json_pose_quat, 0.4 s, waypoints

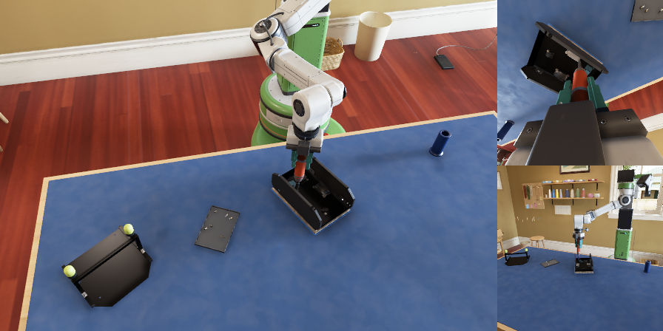R 810 -289 944, 0 -1 -100, -36 -93 0, 30. Base. Camera 1539 -594 1819, -64 13 -75, 20 98 0
{"arm": {"position": [0.810, -0.289, 0.944], "rotation": [0.002, 0.983, -0.183, 0.002], "gripper": 0.030}, "base": [0.000, 0.000, 0.000]}

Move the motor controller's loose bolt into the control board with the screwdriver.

{"arm": {"position": [0.813, -0.283, 0.941], "rotation": [0.004, 0.983, -0.183, 0.000], "gripper": 0.000}}
